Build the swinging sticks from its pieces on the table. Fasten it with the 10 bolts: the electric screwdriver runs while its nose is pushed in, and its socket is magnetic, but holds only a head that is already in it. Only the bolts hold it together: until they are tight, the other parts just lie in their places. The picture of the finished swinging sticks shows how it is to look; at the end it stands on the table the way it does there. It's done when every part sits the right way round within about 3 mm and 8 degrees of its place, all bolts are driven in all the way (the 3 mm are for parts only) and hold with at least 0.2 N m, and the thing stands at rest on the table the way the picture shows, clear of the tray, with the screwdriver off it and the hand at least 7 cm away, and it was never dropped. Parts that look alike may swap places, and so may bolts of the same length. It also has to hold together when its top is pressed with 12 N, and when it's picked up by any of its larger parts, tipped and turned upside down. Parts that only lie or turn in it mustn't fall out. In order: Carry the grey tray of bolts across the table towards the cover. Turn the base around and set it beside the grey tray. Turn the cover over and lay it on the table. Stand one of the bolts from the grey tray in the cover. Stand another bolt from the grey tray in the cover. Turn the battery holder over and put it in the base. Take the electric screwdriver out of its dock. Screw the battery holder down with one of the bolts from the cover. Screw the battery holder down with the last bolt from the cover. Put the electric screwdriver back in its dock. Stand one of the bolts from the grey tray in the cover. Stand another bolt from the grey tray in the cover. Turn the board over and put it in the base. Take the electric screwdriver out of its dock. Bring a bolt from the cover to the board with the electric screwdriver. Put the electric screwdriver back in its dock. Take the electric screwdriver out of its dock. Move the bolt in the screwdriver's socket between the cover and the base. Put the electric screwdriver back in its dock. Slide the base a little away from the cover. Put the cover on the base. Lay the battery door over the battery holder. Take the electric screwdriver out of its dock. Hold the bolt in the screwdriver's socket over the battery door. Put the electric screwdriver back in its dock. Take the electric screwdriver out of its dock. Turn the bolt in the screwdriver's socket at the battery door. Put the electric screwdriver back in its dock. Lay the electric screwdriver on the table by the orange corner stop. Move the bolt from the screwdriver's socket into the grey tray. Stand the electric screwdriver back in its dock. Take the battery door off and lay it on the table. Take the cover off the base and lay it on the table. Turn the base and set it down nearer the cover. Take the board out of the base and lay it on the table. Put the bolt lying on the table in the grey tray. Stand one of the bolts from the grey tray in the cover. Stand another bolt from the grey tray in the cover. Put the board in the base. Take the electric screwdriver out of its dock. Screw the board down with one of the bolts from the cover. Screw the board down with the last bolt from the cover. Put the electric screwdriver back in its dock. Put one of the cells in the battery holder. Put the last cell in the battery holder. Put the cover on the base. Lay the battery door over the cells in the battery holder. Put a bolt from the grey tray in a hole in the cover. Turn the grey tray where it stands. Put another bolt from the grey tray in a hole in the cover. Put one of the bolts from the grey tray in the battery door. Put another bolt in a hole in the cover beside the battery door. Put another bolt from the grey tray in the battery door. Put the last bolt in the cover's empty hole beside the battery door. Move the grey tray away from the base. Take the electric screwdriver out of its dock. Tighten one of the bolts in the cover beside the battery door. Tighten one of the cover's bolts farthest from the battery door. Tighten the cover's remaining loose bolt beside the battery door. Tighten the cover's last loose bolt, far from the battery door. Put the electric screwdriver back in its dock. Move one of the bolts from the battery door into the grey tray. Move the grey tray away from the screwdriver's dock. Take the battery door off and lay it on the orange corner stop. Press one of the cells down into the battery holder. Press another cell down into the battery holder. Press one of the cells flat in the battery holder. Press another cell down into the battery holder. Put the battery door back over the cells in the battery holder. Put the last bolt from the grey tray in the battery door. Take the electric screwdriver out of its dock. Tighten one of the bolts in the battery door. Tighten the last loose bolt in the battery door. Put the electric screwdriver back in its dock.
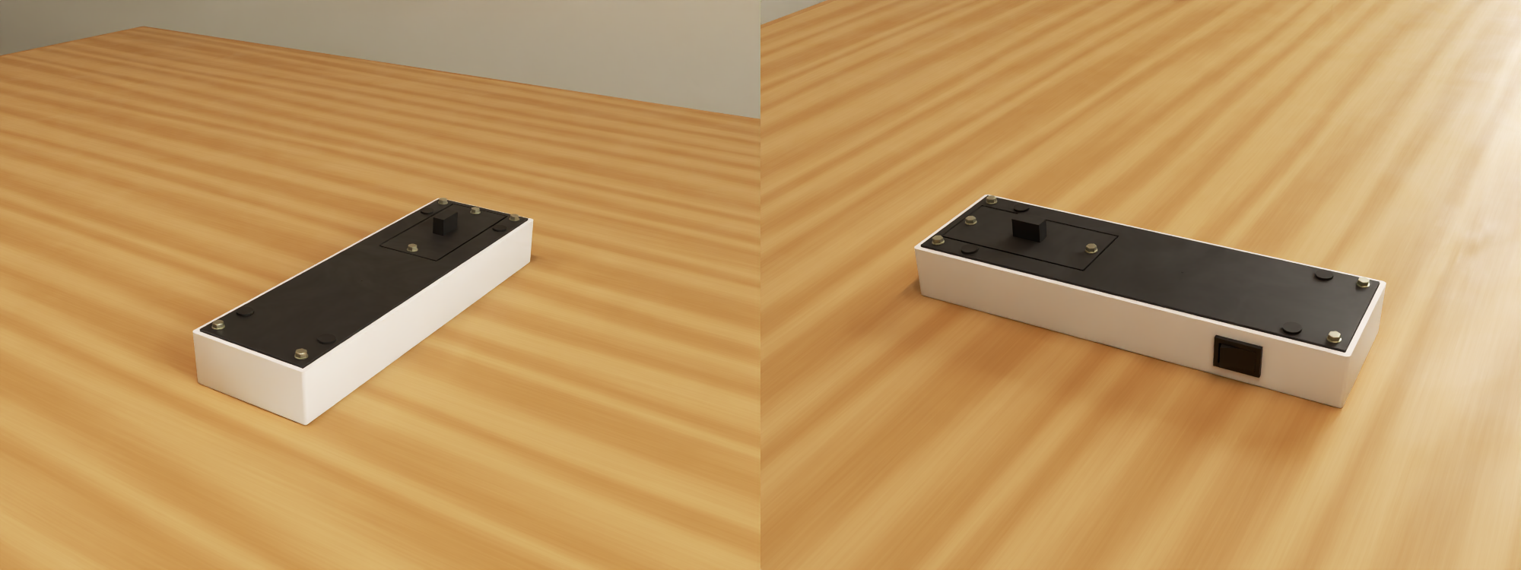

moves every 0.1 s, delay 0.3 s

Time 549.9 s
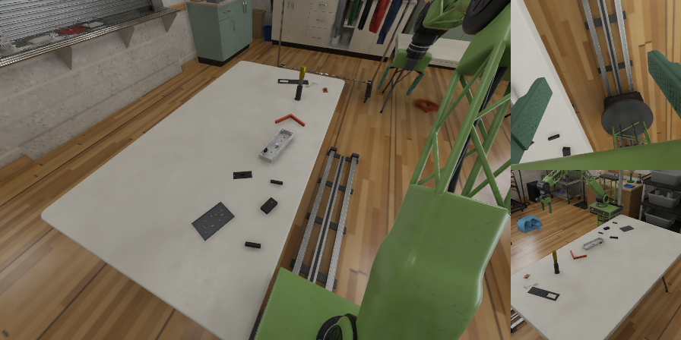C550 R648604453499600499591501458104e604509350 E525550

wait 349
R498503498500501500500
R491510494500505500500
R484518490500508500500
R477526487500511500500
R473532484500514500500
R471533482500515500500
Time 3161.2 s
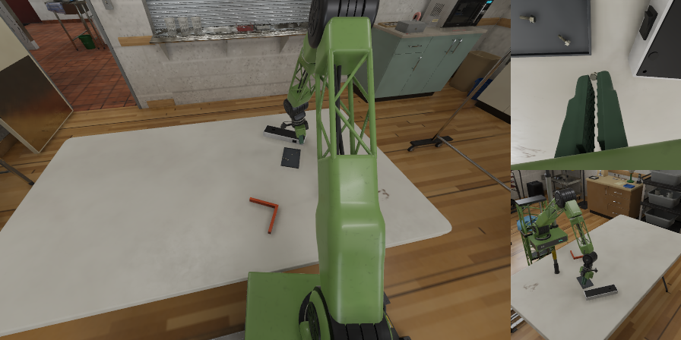C548 R565676461526596499496502600006e547521393 E502548

R506495518499500518500
R504496513500500513500
R502498507500500508500
R501501503499500504500
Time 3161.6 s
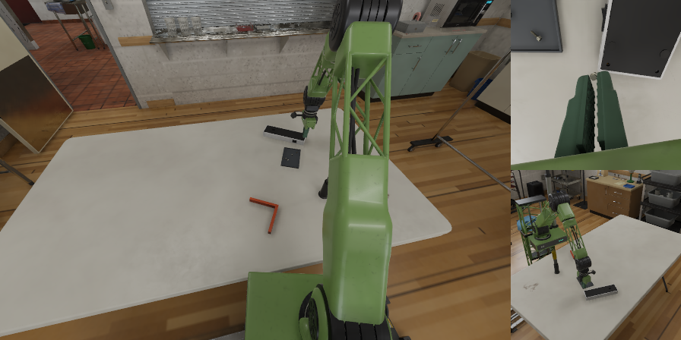C548 R569673471498600497496503600006e561524394 E502548

hold
hold
hold
hold
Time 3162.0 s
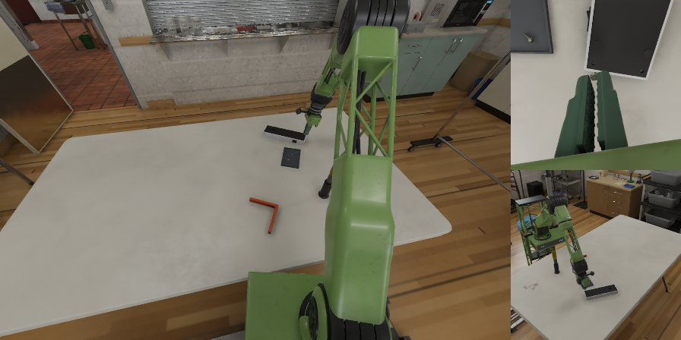C548 R570672474487599497496502600006e567527396 E502548

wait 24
R500504499
R500511498
R501514498500501500500
R501513499
R501509500
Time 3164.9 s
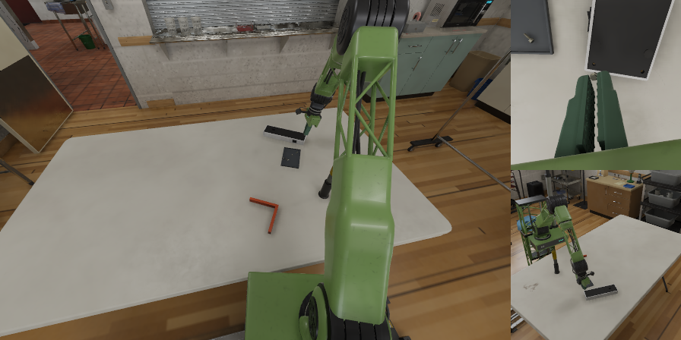C548 R570673473487599497496503600006e567527396 E502548

R500506500
hold
hold
hold
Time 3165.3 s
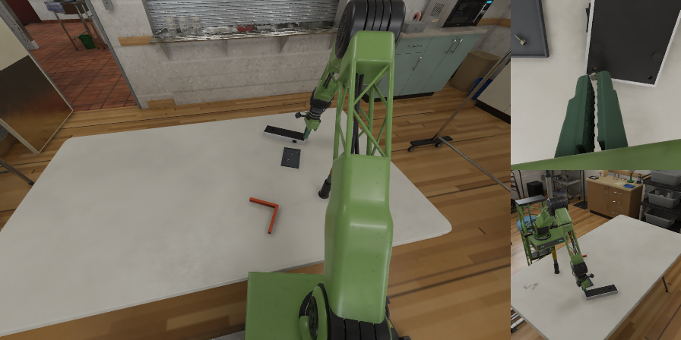C548 R570678473487599497497503600006e568530398 E502548

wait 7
R499501500
R498502500
R498501500
hold
hold
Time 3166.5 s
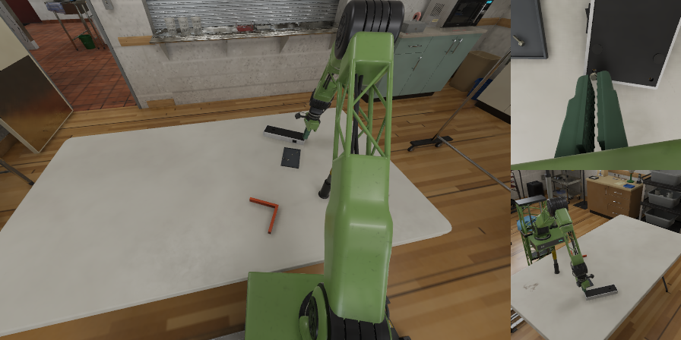C548 R570679473487599497497503600006e568530399 E502548

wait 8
R501500500
hold
hold
hold
hold
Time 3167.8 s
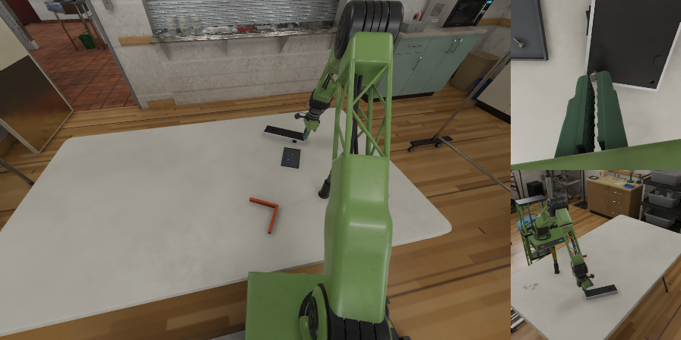C548 R569679473488599497497503600006e568530399 E502548

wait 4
R500501500
R499503500
R499504500
hold
hold
hold
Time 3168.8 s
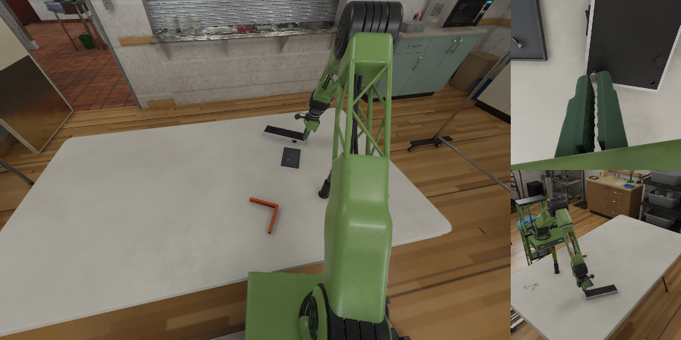C548 R569680473487599497497503600006e568531399 E502548

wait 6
R500501500
R500502500
R500502500
hold
hold
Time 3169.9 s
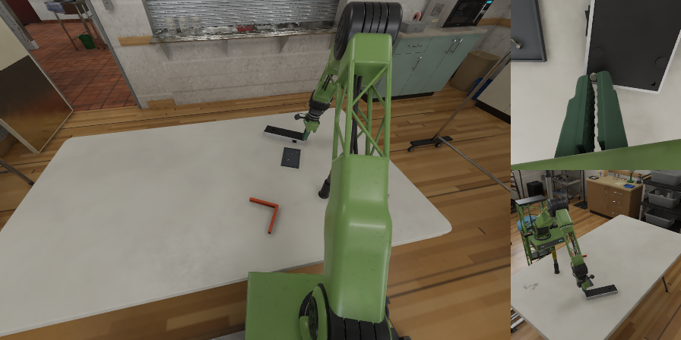C548 R569681473487599497497503600006e568531399 E502548

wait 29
R500500500500500500514
R500500500500500500505
hold
hold
R500494500
